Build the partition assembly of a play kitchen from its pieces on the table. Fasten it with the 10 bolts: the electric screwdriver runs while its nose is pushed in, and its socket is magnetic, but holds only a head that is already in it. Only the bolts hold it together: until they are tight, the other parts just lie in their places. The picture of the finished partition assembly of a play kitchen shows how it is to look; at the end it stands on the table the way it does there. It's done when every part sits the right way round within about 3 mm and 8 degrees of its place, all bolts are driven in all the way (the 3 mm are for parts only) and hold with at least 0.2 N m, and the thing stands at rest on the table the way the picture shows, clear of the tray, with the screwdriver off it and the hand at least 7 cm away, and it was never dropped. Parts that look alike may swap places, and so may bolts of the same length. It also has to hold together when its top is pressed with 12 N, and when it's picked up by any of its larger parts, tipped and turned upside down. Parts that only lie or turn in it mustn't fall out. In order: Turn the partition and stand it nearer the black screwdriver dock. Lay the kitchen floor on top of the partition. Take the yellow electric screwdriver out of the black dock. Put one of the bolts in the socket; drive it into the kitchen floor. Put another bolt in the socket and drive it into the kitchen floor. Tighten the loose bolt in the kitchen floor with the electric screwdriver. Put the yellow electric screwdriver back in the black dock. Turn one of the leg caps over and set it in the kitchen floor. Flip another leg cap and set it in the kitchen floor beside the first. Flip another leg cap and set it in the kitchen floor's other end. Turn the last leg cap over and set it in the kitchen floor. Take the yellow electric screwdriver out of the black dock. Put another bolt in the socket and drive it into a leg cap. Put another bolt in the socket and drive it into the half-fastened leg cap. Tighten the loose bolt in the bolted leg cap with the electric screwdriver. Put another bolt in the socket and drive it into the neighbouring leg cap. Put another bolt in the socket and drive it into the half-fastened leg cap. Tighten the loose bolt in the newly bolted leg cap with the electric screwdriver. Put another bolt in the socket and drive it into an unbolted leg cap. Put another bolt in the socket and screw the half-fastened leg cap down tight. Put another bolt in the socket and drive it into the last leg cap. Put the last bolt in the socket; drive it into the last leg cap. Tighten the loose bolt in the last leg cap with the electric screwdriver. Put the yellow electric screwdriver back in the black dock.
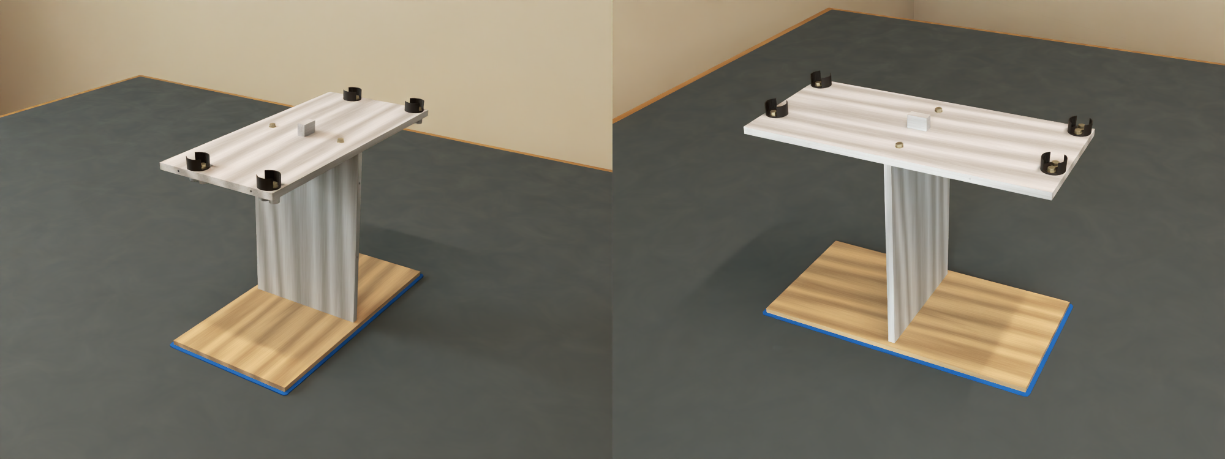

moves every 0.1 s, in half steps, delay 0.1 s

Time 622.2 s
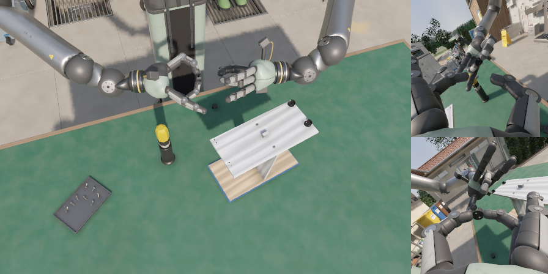C561 R499647377600500508507547412015t500480629i523588640m500513630r477582643e366618411 L509646378401502489492549587035t500527629i523398629m500475631r477397629e603628458

L474498500500500500500
R501498503 L486498503e499502493
L495498502
hold
hold
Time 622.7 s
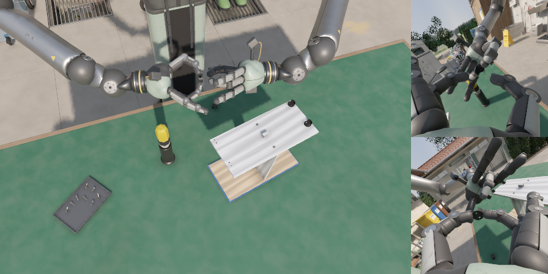C561 R499647376600501508507547412015t500480629i523588640m500513630r477582643e366618411 L504646378401502489491549587035t500527629i523398629m500475631r477397629e602629457

hold
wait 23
L495498502
L489500500501500498500
L483500499502500496500
L477498499500500496500
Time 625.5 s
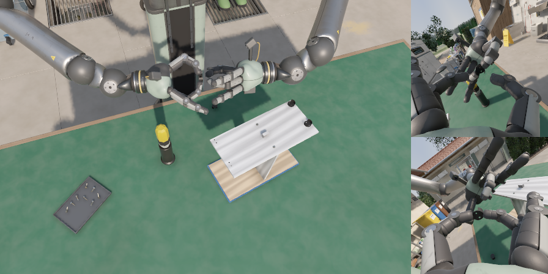C561 R499647376600501508507547412015t500480629i523588640m500513630r477582643e366618411 L502646377401503489492549587035t500527629i523398629m500475631r477397629e602630457

L476500500
L480500500501500498500
L487500501
L490498502
hold
